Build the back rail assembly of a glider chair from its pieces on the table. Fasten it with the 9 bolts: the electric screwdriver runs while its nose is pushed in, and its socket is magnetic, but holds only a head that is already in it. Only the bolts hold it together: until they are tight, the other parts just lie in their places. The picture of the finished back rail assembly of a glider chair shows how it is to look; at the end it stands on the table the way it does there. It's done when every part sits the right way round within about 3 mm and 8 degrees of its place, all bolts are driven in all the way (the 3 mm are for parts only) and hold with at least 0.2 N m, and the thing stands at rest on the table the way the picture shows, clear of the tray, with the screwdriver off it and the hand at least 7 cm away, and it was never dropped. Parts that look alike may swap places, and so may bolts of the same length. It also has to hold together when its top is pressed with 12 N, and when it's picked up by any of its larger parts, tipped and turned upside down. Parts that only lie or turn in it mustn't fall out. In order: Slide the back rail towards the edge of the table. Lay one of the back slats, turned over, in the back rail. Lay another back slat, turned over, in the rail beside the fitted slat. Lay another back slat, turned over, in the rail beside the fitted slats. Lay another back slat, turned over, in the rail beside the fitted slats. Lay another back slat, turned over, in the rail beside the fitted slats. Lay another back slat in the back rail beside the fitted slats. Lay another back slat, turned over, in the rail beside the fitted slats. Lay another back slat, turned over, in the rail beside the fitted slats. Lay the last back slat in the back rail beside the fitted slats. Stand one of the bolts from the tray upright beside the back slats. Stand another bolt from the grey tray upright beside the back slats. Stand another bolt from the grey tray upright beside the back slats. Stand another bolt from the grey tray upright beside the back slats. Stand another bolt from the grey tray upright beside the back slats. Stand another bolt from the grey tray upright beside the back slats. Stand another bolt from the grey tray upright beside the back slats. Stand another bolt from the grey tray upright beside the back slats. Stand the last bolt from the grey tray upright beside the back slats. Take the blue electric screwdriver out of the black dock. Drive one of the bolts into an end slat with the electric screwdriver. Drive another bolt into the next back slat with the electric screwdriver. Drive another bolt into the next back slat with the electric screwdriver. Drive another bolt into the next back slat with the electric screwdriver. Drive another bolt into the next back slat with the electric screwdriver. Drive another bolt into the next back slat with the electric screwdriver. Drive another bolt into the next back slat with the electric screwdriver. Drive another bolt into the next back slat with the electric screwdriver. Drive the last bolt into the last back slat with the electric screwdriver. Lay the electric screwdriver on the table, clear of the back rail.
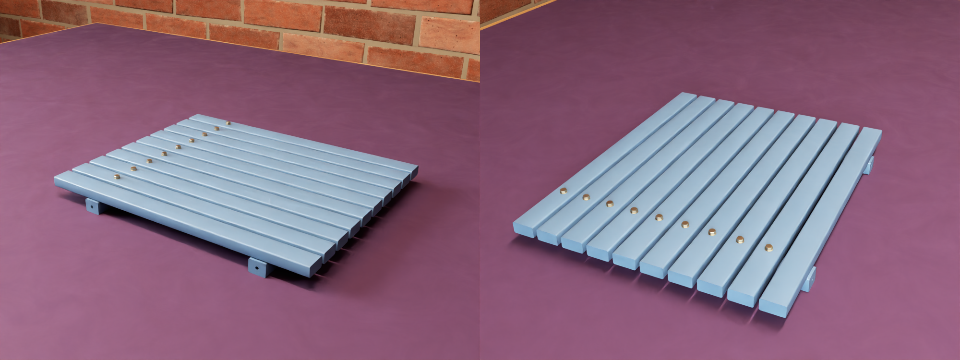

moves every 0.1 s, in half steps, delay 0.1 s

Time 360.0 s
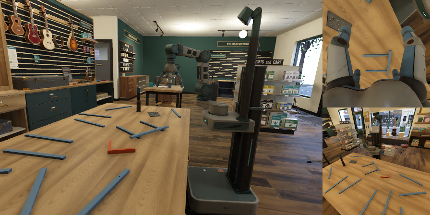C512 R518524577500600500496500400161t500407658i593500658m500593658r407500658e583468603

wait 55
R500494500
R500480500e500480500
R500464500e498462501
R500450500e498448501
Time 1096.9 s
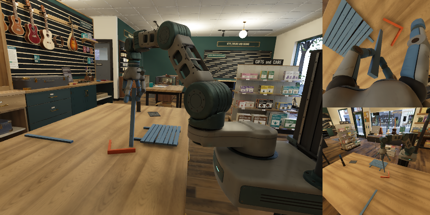C512 R466535476500600500402500518017t500483658i611500648m500519658r382500644e509470420

R513524569
R514528566
R512532562
R510536561
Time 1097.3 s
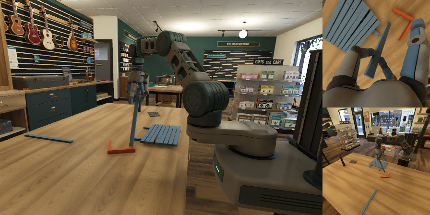C512 R469541490500600500402500518017t500483658i611500648m500519658r382500644e509475432

R510540561
R512544561
R512546556e501540546
R510546552
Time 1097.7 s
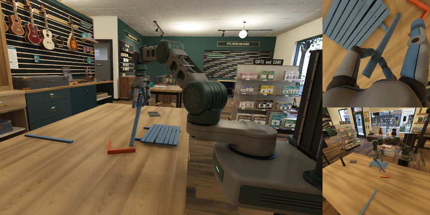C512 R472549503500600500402501518017t500483658i611500648m500519658r382500644e509483443

R509548549
R510552546
R511556543
R507558541
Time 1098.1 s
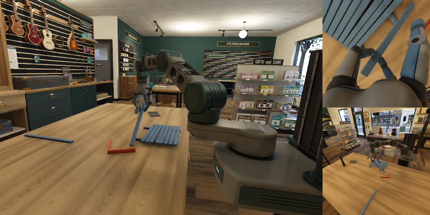C512 R474560513500600500402500518017t500483658i611500648m500519658r382500644e509491452

R505558535
R505560531
R503558527
R501556522
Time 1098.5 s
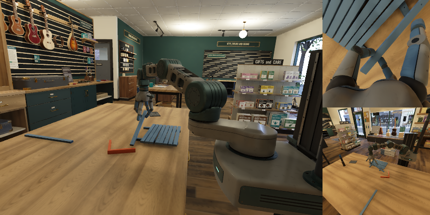C512 R475573521501600500402501518017t500483658i611500648m500519658r382500644e510500459

R500552515
R501548513
R504540509
R502532505
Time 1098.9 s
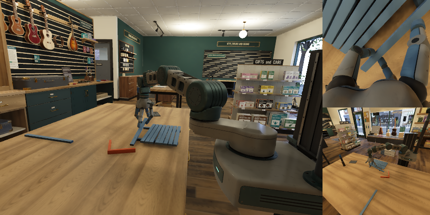C512 R475584524500600500402500518017t500483658i611500648m500519658r382500644e510506463

R502524504e498520501
R501520502
R500516500
R500510500
